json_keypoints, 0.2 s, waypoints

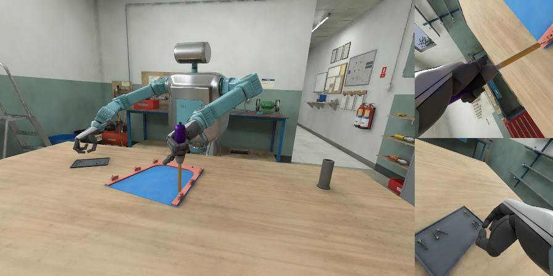R 635 -292 33, 16 24 -96, 85 -52 1, 0, tips 17 37 106, 18 57 108, 6 43 74. L 761 335 174, 71 60 -36, -63 77 4, 0, tips 65 -96 79, 21 -30 74, 5 -27 62. Base. Camera 1187 598 353, -89 -40 -24, -42 91 4
{"right": {"points": [615.4, -321.1, 147.4, 626.0, -286.7, 32.5, 643.1, -297.1, 32.7], "thumb": [17.4, 36.9, 106.1], "index": [18.4, 57.4, 107.6], "middle": [6.2, 42.9, 73.8]}, "left": {"points": [675.6, 262.9, 217.3, 754.7, 342.9, 174.3, 767.4, 327.4, 173.5], "thumb": [65.3, -95.7, 79.2], "index": [21.1, -29.5, 74.4], "middle": [5.3, -27.2, 61.9]}, "base": [0.0, 0.0, 0.000]}

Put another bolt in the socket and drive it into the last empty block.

{"right": {"points": [615.0, -321.3, 147.8, 625.7, -286.9, 32.9, 642.7, -297.3, 33.1], "thumb": [17.3, 36.7, 105.7], "index": [18.2, 57.2, 107.5], "middle": [6.6, 43.2, 73.4]}, "left": {"points": [674.6, 263.1, 214.7, 753.5, 343.0, 171.3, 766.5, 327.2, 170.5], "thumb": [64.6, -95.4, 80.1], "index": [21.5, -30.0, 67.1], "middle": [5.5, -32.3, 57.4]}}
